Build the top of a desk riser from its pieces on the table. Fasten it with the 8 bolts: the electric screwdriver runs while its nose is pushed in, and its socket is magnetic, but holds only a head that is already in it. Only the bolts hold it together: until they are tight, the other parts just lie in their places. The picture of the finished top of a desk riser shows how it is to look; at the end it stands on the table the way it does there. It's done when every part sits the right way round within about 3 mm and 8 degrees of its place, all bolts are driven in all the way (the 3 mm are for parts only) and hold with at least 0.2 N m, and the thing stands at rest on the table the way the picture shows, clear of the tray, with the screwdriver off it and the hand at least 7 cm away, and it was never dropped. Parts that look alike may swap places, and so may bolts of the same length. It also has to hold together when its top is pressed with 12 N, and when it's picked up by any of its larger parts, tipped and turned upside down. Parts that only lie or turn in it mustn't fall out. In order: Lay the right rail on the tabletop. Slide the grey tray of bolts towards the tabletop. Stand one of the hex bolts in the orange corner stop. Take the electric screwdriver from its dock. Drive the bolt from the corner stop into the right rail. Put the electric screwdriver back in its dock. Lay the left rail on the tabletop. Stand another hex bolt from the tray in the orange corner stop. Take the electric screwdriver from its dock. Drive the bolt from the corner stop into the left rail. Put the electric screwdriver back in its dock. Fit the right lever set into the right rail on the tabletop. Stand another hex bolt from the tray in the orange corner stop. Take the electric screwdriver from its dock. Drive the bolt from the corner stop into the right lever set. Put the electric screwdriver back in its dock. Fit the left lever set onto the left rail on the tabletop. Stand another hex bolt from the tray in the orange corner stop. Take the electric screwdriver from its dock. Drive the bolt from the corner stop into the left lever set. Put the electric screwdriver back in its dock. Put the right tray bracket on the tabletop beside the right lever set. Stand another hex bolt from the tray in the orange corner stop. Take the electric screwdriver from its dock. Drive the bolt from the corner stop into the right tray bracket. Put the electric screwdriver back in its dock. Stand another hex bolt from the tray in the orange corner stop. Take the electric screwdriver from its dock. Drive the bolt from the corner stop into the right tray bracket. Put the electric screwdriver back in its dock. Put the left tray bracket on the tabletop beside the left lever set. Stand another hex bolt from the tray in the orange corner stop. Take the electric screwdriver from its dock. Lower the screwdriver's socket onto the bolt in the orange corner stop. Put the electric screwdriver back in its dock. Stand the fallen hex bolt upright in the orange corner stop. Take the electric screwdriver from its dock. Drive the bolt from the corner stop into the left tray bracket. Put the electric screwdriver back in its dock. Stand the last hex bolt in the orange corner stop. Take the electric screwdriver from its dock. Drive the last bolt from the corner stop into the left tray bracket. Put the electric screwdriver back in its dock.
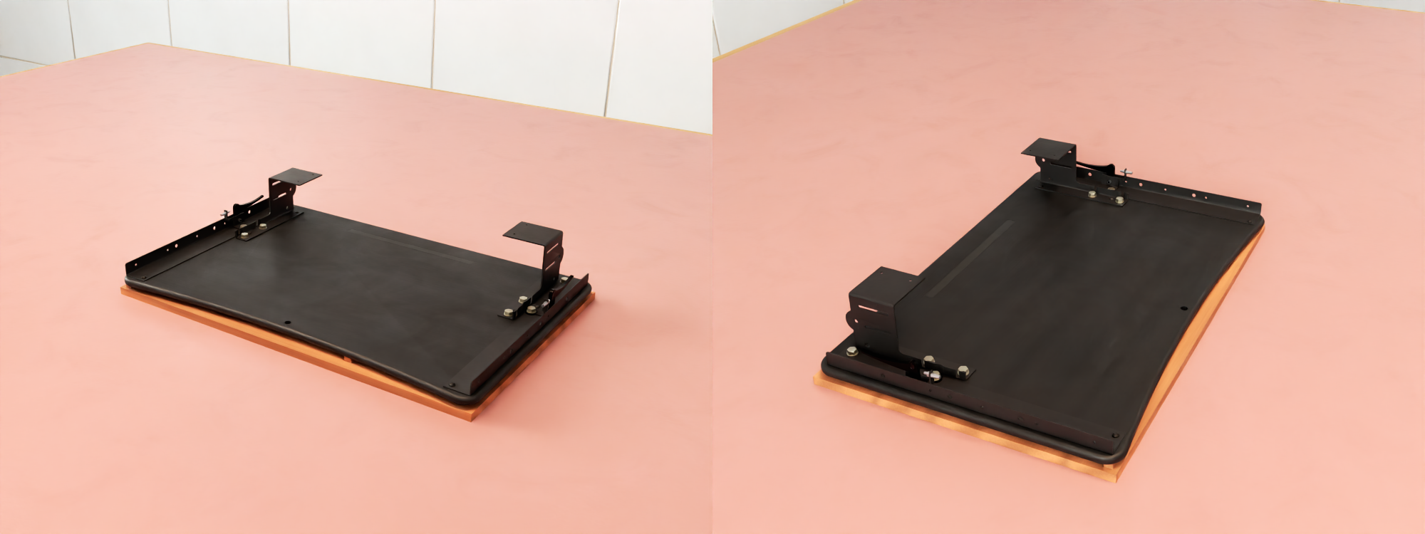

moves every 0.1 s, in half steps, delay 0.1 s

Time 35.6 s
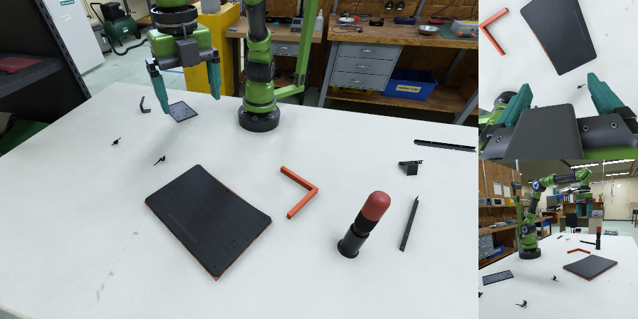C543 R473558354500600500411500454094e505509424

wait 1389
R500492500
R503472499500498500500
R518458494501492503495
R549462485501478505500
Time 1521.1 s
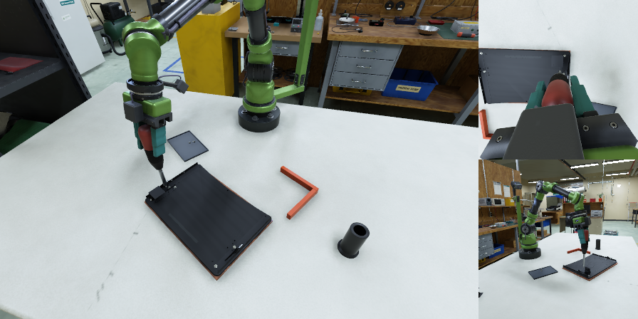C543 R444589354485597482415497553041e505511418

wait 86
R499510502
R498524503
R498528503501502498500
R499522502
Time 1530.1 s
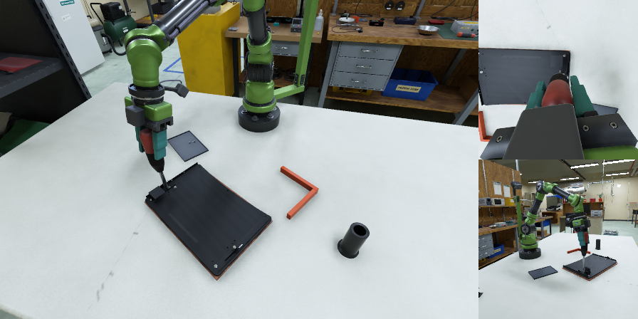C543 R443592355485597482415497553041e504512418

R499512502
hold
hold
R500498500
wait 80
R503498499
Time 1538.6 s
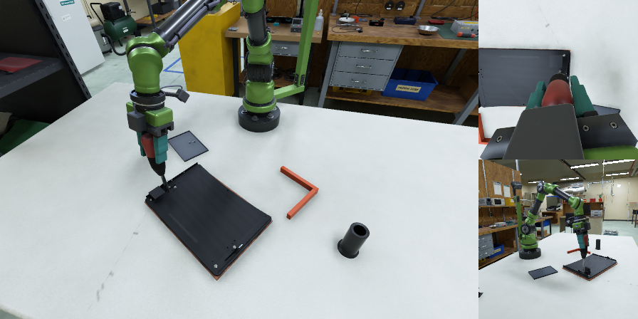C543 R443595355485597483416497554041e504512416

R504498498499500502500
R504498498
hold
hold
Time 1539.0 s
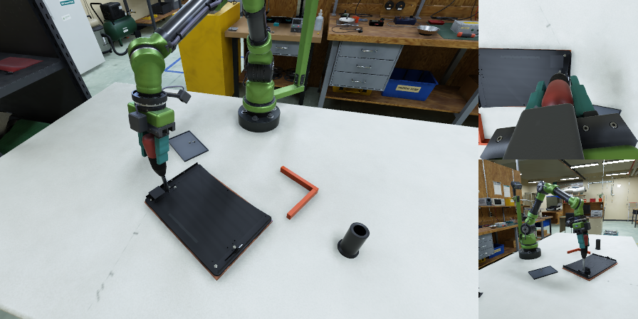C543 R444595354485597482416496554041e504512417

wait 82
R501498503499500502500
R500498504
hold
hold
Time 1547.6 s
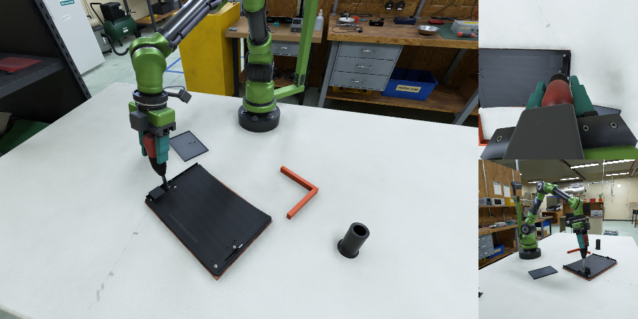C543 R444595355484597482416496554041e505512417

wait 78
R500500500
R500504500
R502506501
R500504500
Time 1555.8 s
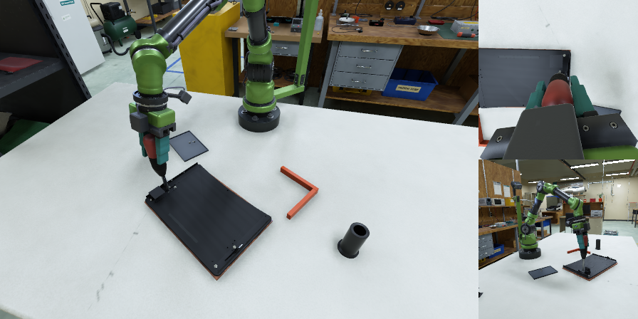C543 R444596355484597482416496554041e504512417

R500504500
R500504500
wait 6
R502502501
R503500499
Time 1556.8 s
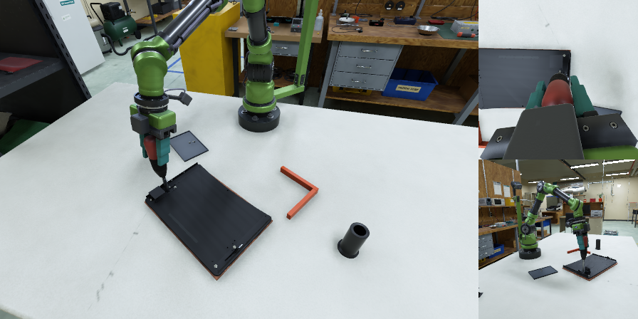C543 R444597355484597482416496554041e504512417

R502500501
R501500503
R499500502
R497500501
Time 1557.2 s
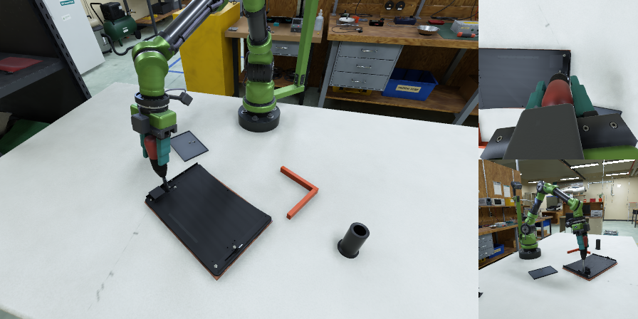C543 R444597355483597481416496554041e505512417

R498500499
R499500497
R504500498
R504500500
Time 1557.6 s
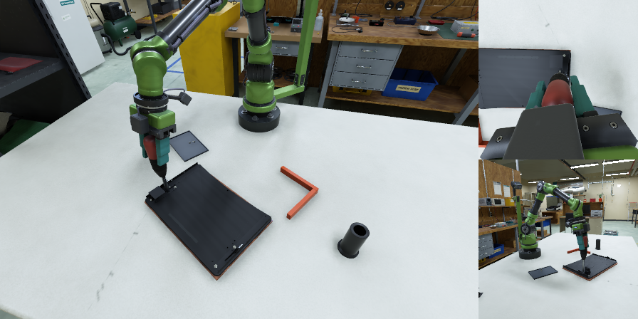C543 R444597355484597482416496554041e504512416

R502500501
hold
R500500500
hold
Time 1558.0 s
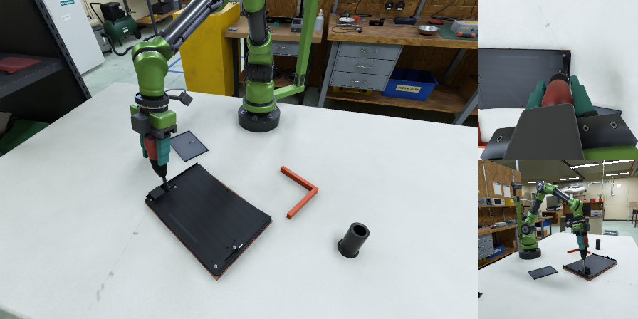C543 R444597355483597482416496554041e505512417

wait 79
R500502500
R500504500
R502506501
R502508501
R502508501
R502508501
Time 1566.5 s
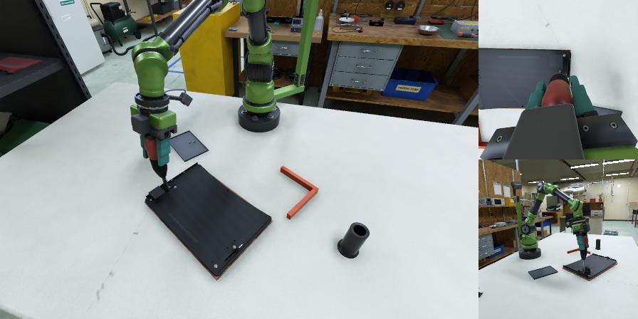C543 R444597355483597482416496554041e504512417

R502508501
R502510501
hold
hold
